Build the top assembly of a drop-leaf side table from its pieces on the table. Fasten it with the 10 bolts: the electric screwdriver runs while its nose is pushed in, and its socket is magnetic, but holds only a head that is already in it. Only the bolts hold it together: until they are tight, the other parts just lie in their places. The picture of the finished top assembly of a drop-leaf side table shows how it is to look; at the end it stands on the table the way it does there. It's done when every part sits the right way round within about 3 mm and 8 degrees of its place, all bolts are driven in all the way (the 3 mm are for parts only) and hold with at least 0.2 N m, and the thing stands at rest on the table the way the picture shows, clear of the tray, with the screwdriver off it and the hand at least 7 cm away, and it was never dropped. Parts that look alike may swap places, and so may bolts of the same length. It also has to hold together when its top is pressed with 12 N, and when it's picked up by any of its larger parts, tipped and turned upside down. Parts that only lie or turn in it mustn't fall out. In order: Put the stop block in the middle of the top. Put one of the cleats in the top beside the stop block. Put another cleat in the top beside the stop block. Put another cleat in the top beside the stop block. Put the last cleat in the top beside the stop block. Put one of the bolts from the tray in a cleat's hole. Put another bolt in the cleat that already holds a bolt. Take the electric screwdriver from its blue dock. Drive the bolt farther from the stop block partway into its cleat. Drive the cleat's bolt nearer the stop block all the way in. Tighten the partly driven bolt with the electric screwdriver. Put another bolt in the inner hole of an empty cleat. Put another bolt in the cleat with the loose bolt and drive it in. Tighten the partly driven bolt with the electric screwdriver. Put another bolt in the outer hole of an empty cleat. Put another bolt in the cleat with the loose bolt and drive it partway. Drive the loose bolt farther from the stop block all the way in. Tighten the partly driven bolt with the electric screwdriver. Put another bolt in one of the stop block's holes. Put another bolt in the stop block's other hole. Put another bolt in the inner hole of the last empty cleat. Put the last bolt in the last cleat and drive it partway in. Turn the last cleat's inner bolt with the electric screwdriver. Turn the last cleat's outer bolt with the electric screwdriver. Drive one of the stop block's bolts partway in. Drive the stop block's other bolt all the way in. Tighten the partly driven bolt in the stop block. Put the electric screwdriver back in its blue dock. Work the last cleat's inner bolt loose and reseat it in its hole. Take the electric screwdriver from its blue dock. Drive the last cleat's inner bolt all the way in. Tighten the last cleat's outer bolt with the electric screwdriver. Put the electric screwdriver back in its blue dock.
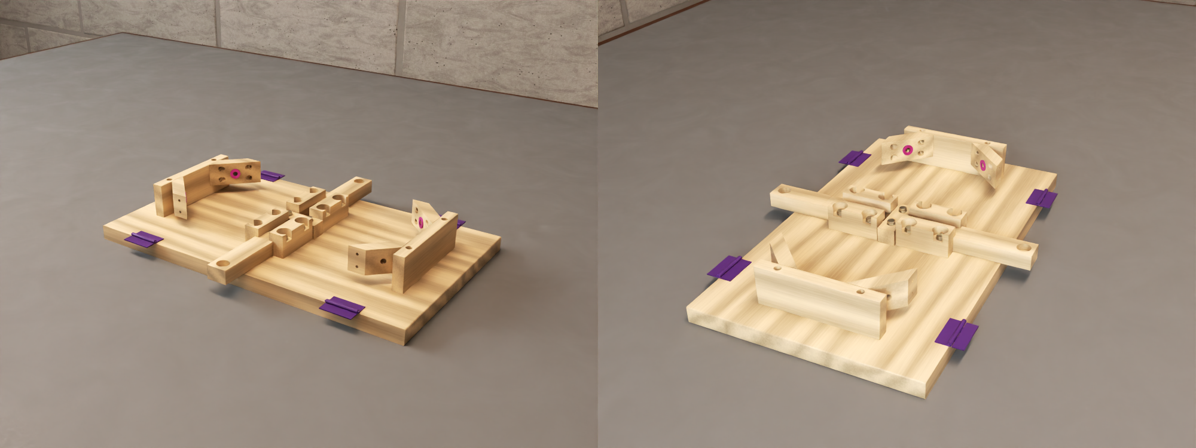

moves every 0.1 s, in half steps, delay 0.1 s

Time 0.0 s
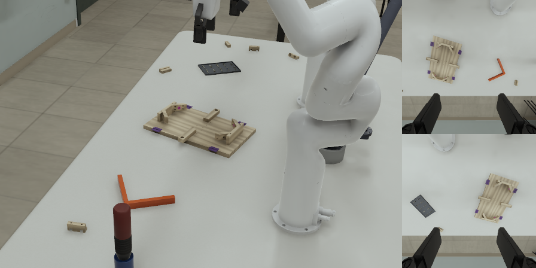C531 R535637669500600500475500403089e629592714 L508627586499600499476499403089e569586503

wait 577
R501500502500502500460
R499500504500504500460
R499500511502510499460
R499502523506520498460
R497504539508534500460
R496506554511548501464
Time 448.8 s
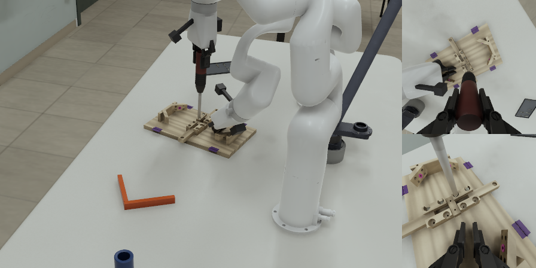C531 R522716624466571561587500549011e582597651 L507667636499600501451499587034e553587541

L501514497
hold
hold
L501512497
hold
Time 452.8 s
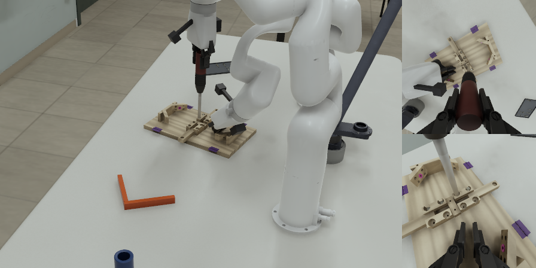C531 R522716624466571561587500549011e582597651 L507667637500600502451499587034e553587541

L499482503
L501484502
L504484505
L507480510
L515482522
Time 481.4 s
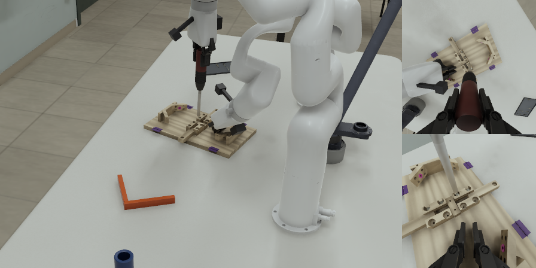C531 R522716624466571561587500549011e582597651 L507666636500600502451499587034e554586541

L501506497
L502502499
L500502500
hold
L500504500
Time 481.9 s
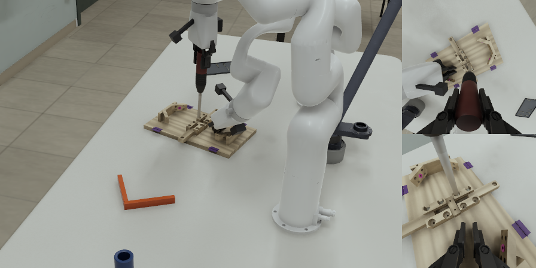C531 R522716624466571561587501549011e582597651 L507667636500600502451498587034e554586541

hold
L502506499
hold
L501510497
L501516496
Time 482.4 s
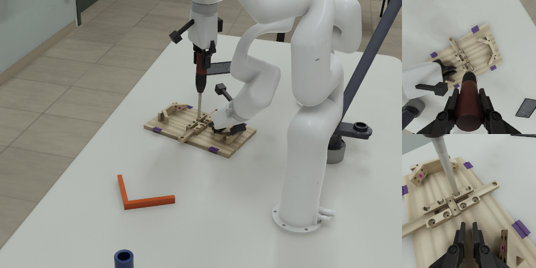C531 R522716624466571561587501549011e582597651 L508667636500600502451498587034e554586541

L503520495
L503520495
L502522493
L502524493
R500500500 L500498500500500500500
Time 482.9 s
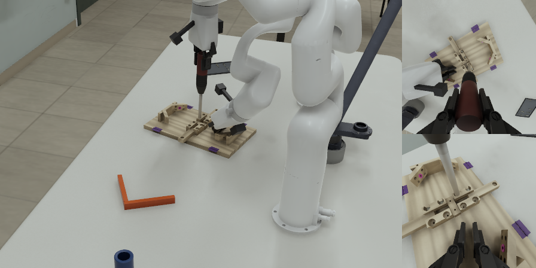C531 R522716624466571561587500549011e582597651 L508669636499600503451497587034e554586540

hold
hold
hold
hold
hold
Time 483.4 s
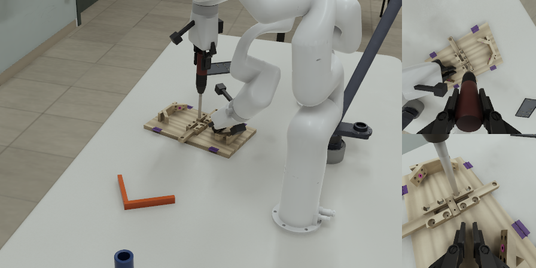C531 R522716624466571561587500549011e582597651 L508668636499600502451497587034e554586540

hold
hold
R500502500 L502496499
L501494497
R503504501 L502492499
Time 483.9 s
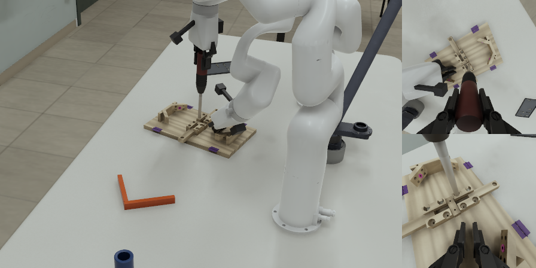C531 R522716624466571561587500549011e582597651 L508668636499600503451497587034e555586540

R503506501 L500486500
L501480502
R503508501 L499478503
L496484501
L496490501
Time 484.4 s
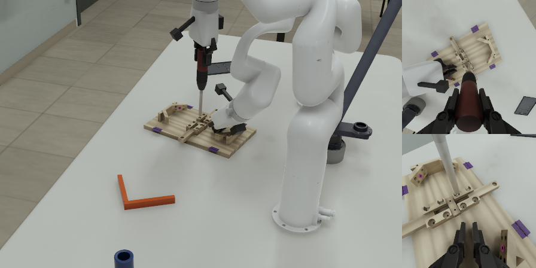C531 R522716624466571561587501549011e582597651 L508664636500600502451498587034e555586540

L498494501
hold
hold
hold
hold
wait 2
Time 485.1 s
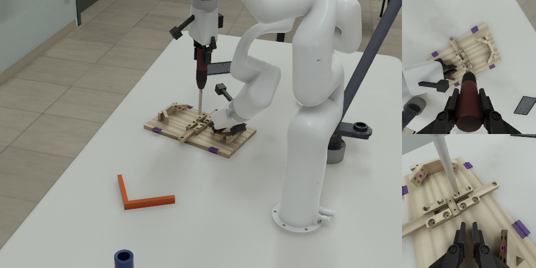C531 R522716624466571561587500549011e582597651 L508664636500600502451498587034e555586540

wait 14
L498500501
R503510503 L498506501
L500510500
L499512498
L500510500
R503512503 L499508498
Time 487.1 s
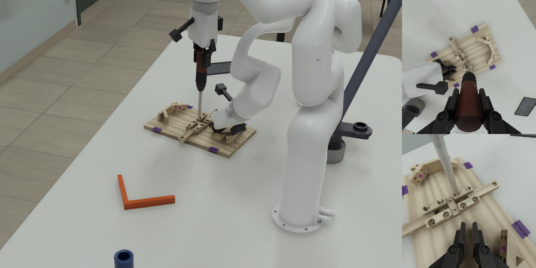C531 R522716624466571561587501549011e582597651 L507667636500600502451498587034e554586540

L500504500
hold
L501502502
hold
L502502499
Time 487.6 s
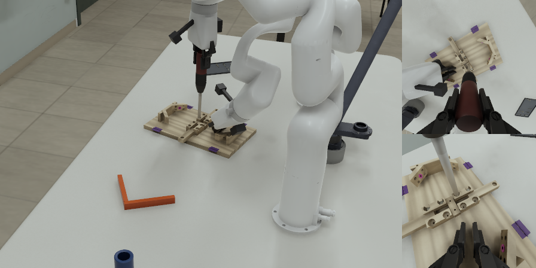C531 R522716624466571561587501549011e582597651 L508668636500600502451498587034e554586541

L500500500
hold
L500504500
L499508498
L501514496
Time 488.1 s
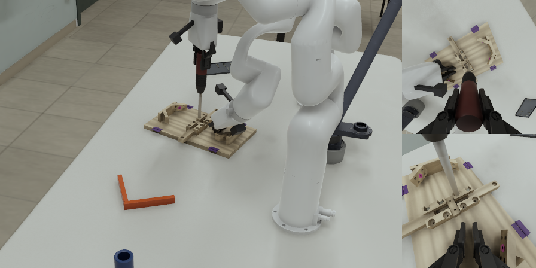C531 R522716624466571561587501549011e582597651 L508668636500600502451498587034e554586541

L501518496
L501518496
L501518497
hold
L503516495
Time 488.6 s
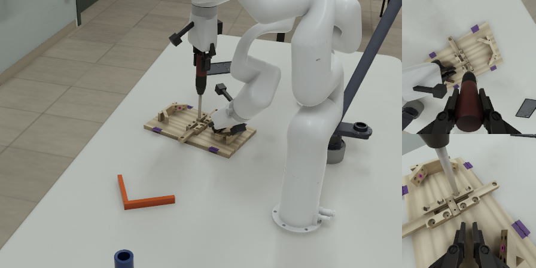C531 R522716624466571561587501549011e582597651 L508669636500600502451498587034e554586541

L503516495
hold
hold
hold
hold
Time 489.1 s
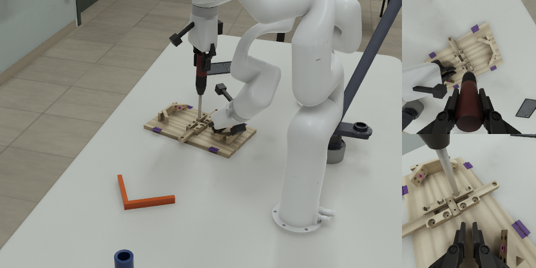C531 R522716624466571561587501549011e582597651 L508669636499600503451497587034e554586541

hold
hold
hold
hold
hold
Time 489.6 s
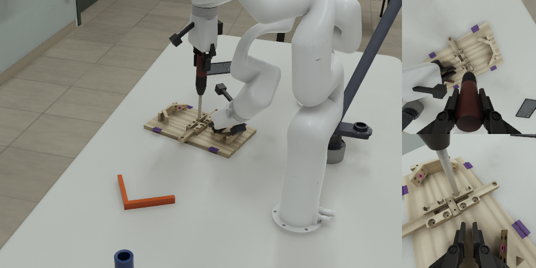C531 R522716624466571561587501549011e582597651 L508669636499600503451497587034e554586541

hold
hold
hold
hold
L503516495
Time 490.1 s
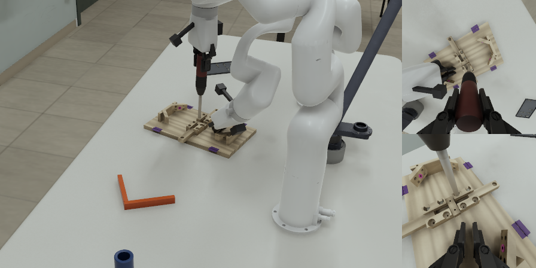C531 R522716624466571561587501549011e582597651 L508669636499600503451497587034e554586541

hold
hold
L503514495
hold
hold
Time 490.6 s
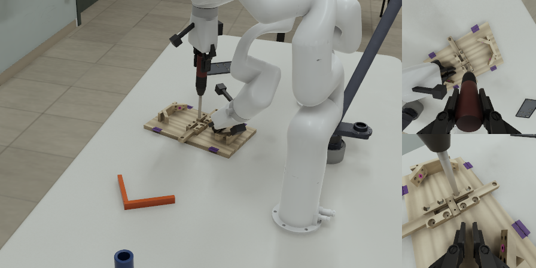C531 R522716624466571561587501549011e582597651 L508669636499600503451497587034e555586540

hold
hold
hold
hold
L504512492
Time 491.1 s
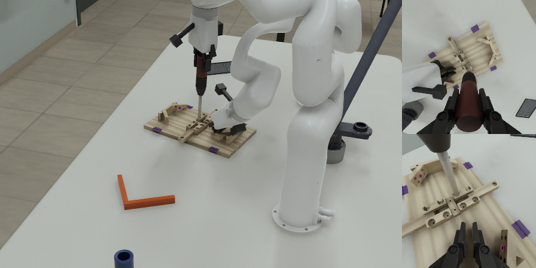C531 R522716624466571561587501549011e582597651 L508669636499600503450497587034e555586540

hold
hold
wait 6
L503508495
L503504495
L503500497
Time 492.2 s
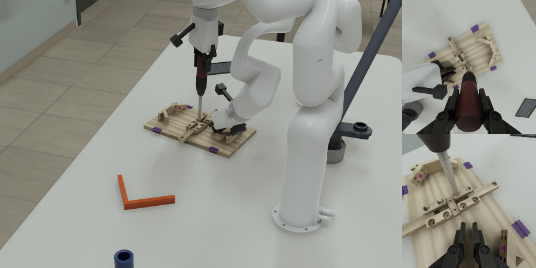C531 R522716624466571561587501549011e582597651 L508669635499600504451496587034e555586540

L503498497
L502498499
L500496500
L500494500
L501492497
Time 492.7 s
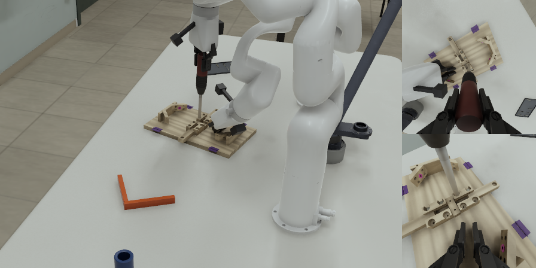C531 R522716624466571561587501549011e582597651 L508669635499600503451496587034e555586540

L501488497
L500486500
R503510501 L500486500
R503508501 L500488500
R500504500 L500478500
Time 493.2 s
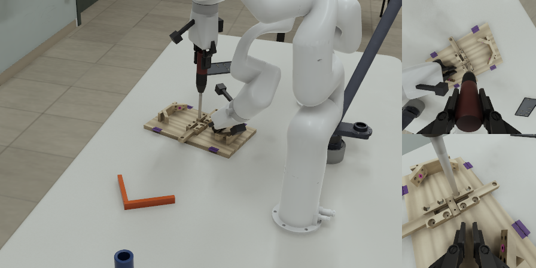C531 R522716624466571561587500549011e582597651 L508666635500600502451498587034e555586540

R500502500 L499470503
R499498498 L500472500
R499496498 L500482500
R499490498 L500492500
R500488500
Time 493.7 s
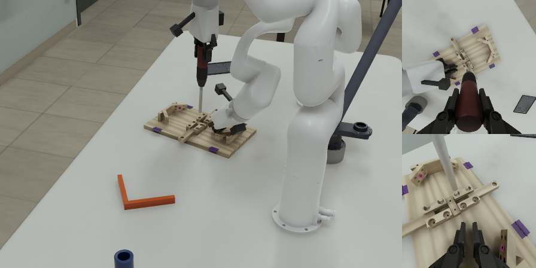C531 R522715624466571561587500549011e583596651 L508662635500600502451498587034e556586540

hold
hold
hold
hold
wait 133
L500492500
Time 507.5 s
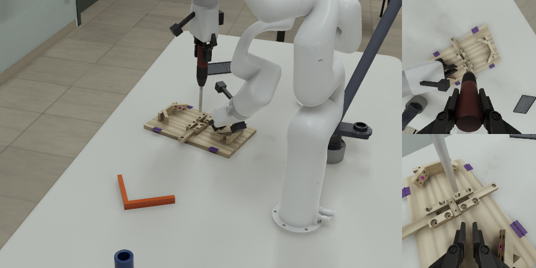C531 R522714624466571561587500549011e583596652 L508661635500600502451498587034e556586540

L500482500
L500464500
L499452496
L498454488
L497464476
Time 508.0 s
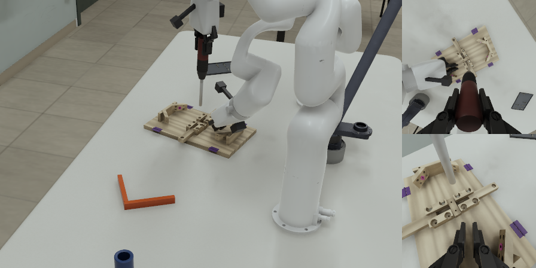C531 R522714624466571561587500549011e583596652 L508652634500600503451498587034e557585539

L497472457
R500498500 L495472437
R500494500 L491468417
R500488500 L490468402
R498476501 L487468393
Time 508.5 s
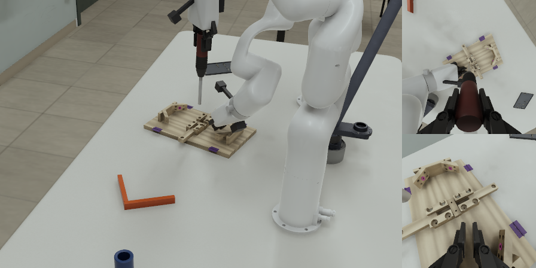C531 R522712624466571561587500549011e583595652 L506645614499600503451497587034e571583530

R497464503499500498500 L487470393
R492464507498498494500 L487476391
R485474517498494486500 L487480391
R469482535496488474500 L488486388
R454482548492482463500 L489488390
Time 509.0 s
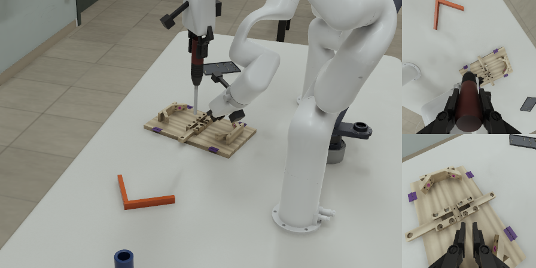C531 R519705627470576558584493553011e586592658 L503640589500600503451497587034e587585522

R444484562489476453500 L489492390
R440480569484470448500 L488498388
R437480579481468445500 L489502390
R437482581477464446500 L488508388
R444486581474460450500 L490510394
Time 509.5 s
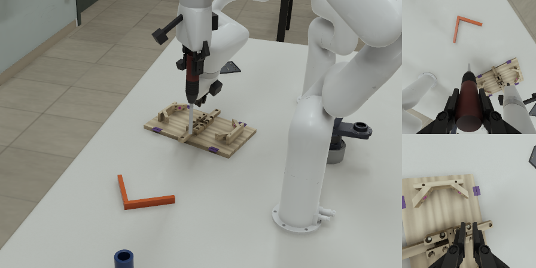C531 R504701645495591542558469575011e583589669 L500640560500600503451497587034e598589517

R451488578470458453500 L490510402
R458486578468458458500 L492508421
R463488583467456460500 L493508439
R471490582464454465500 L496504466
R480492584461454468500 L497500482
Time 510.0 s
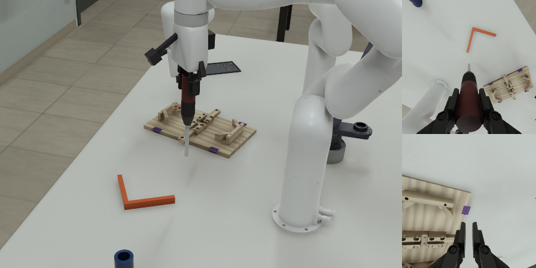C531 R493698668520597515508483598011e576591678 L498643541500600503451497587034e601591516

R486492588456454474500
R492494587454452479500
R500498586455454485500
R505500582452454488500
R514504590450454493500
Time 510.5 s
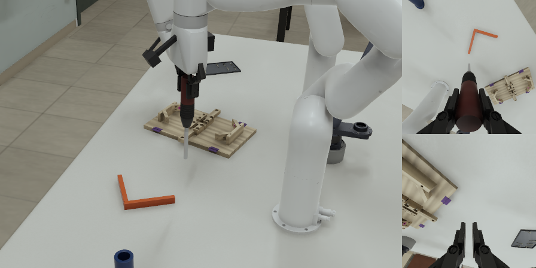C531 R492696688533594490471520593011e570595689 L498643541500600502451498587034e601591516

R522504590449454497500
R529502585449456504500
R536504589448458508500
R545506589450462514500
R552510584448460516500
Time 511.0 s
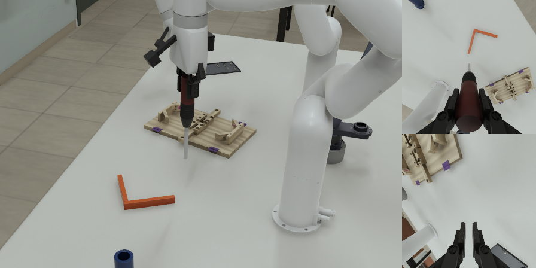C531 R502698712538584461435554553011e568599703 L498643541500600502451498587034e601591516

R557512587450464522500
R562516583450466526500
R568516582451468530500
R573518578453470531500
R576518581456474535500
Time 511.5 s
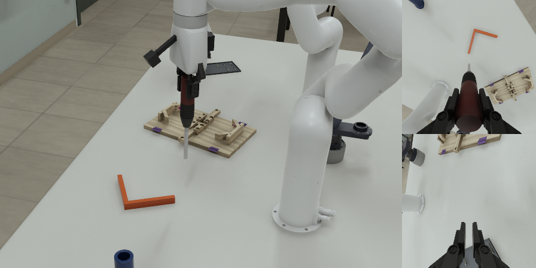C531 R517701731534572440414549511011e572603718 L497643541500600502451498587034e601591516

R580518580457476537500
R581518571459478538500
R579518565463482537500
R569516558470486532500
R559516548475488527500
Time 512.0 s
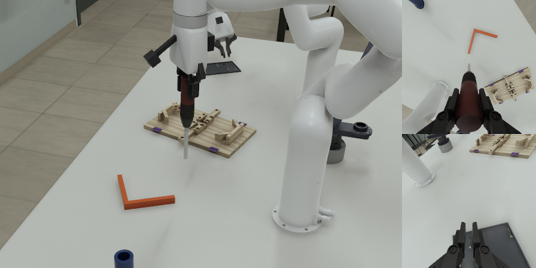C531 R539706751524558422403515482011e580610733 L498643541500600502451498587034e601591516

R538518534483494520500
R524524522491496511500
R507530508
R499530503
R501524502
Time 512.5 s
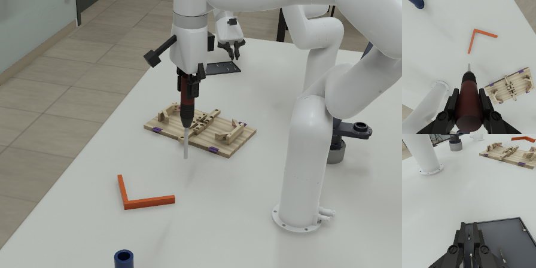C531 R543713755522554419403506478011e581616739 L498643541500600502451498587034e601591516

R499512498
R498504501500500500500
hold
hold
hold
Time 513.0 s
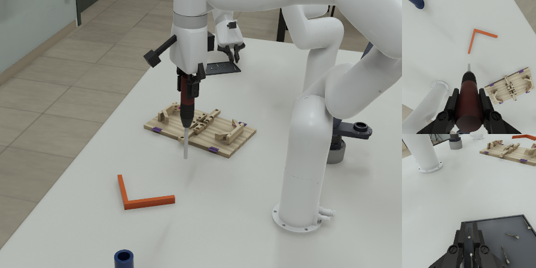C531 R543714755522554419403506478011e581617739 L498643541500600502451498587034e601591516

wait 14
R499502498
R499504498
R502508499
R502514499500502500500
R502518499
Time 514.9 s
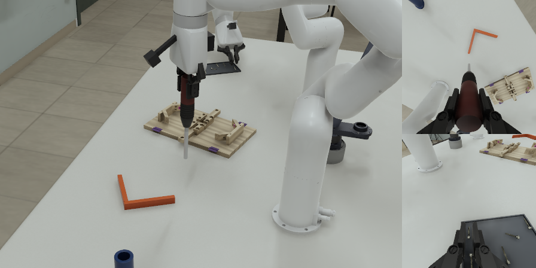C531 R543716755521554419402506479011e581617739 L498643541500600502451498587034e601591516

R500516500
R500514500
R498512501
R499508498
hold
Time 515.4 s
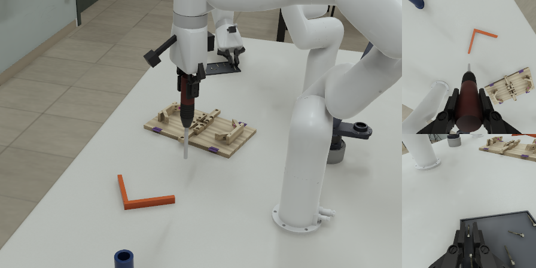C531 R543718755521554419402507479011e580619740 L498643541500600502451498587034e601591516

R499506498500500500488
hold
hold
hold
hold
hold
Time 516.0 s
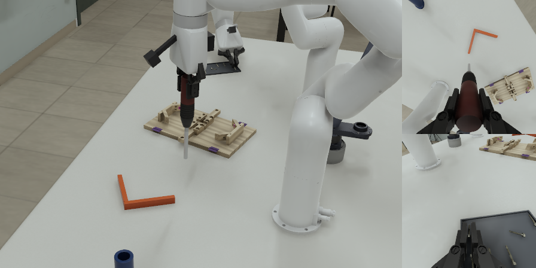C531 R543718755522554419402507479006e580619740 L498643541500600502451498587034e601591516

hold
hold
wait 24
R499502498
R501494497
R501476497
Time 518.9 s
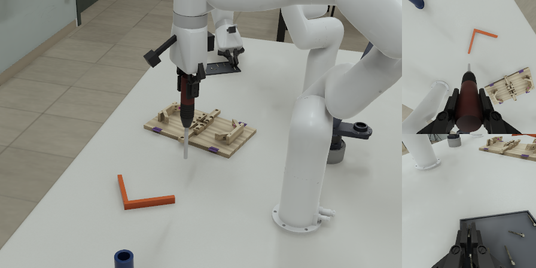C531 R543718754521554419402507479006e580619740 L497643541500600502451498587034e601591516

R500460500
R496450499503500501500
R493456490503498501500
R484460476507496502500
R473466460511492501500
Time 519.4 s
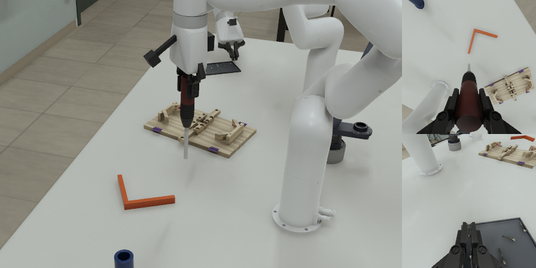C531 R541707752521557420403506478006e582611735 L498643541500600502451498587034e601591516

R462468441516490503500
R461468428520488504500
R458464421523488507500
R455464411523486507500
R455466405526486509500
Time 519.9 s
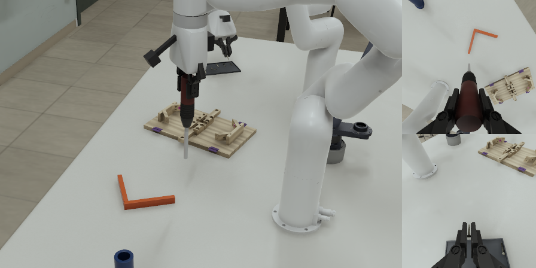C531 R532699736526569432405507471006e583597719 L497643541500600502451498587034e601591516

R457470404526486509500
R458472406524486511500
R454472401523484512500
R455474397523484514500
R460478399523484514500
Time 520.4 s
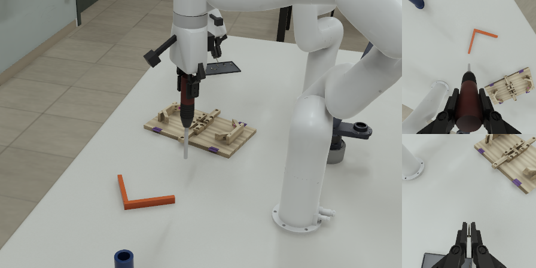C531 R519691708527585455409506458006e589588699 L497643541500600502451498587034e601591516

R464482400524484516500
R466488398524482516500
R470492398522482518500
R475496399523482520500
R477498392524482522500
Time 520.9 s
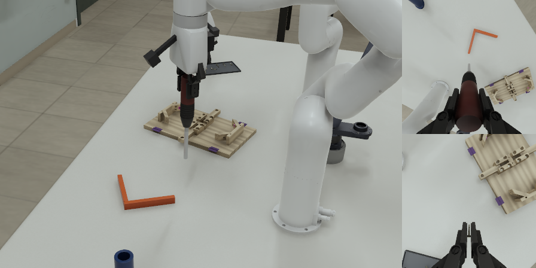C531 R511688682519595477416504445006e595584686 L498643541500600502451498587034e601591516

R482502390524480522500
R486506395522480524500
R489510397523480526500
R493516397523480526500
R495520397523480526500
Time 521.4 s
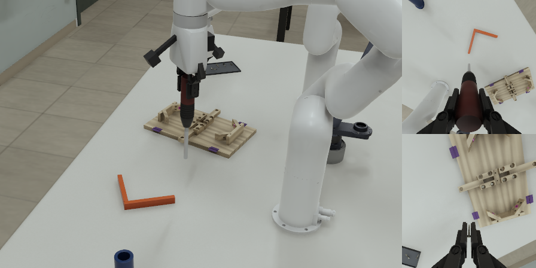C531 R507690657503600498426501433006e599584679 L497643541500600502451498587034e601591516

R501526395524480528500
R506528398524478528500
R509530396522478531500
R509530403522480531500
R511532415519482526500
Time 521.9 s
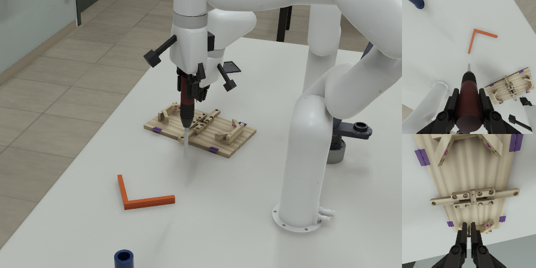C531 R508698628474595518441499419006e590586678 L498643541500600502451498587034e601591516

R508528432517486522500
R504528459511492515500
R503526476507494510500
R498530494
R499528498
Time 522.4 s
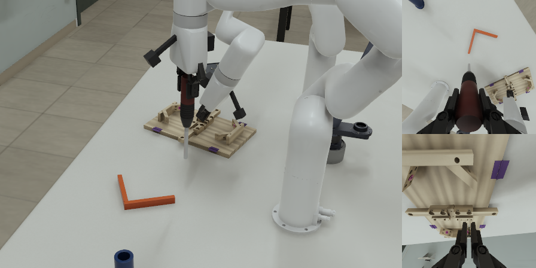C531 R510705617462589524448501415006e580590675 L498643541500600502451498587034e601591516

R500520500
R499512503
R500506500
hold
hold
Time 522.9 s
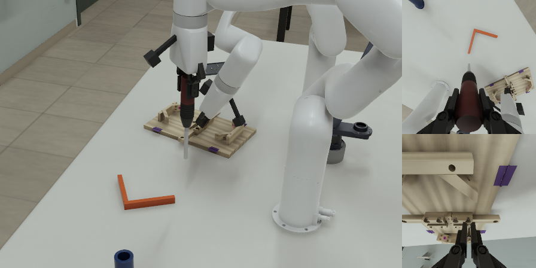C531 R509708618462589524447500415006e577591675 L497643541500600502451498587034e601591516

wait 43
R500502500
R502504499
R502508499
R502510499
R501510502
R500510500
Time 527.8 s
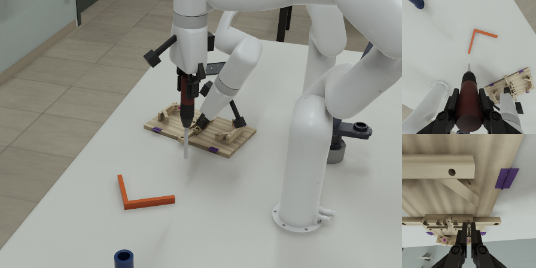C531 R510710618462589524447501415006e576592675 L498643541500600502451498587034e601591516

R500510500
R500508500
R500506500
R500508500
R500508500
